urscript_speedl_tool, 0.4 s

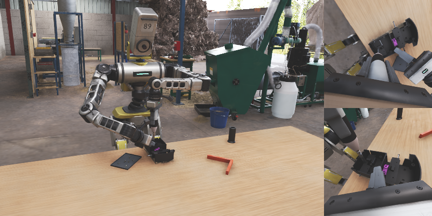R -33 573 1300, 53 56 64, 78 -1 -63, 0. L -28 478 1383, 0 100 0, -34 0 -94, 36. Base. Camera 643, 1 28 96, 100 -3 0

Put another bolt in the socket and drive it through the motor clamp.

speedl(in_tool([-0.001, 0.001, 0.002, 0.00, 0.00, 0.00]), a=5) # right
rq_move(255) # right
speedl(in_tool([0.002, 0.000, -0.018, 0.00, 0.00, 0.00]), a=5) # left
rq_move(194) # left
set_base([0.000, 0.000, 0.000])
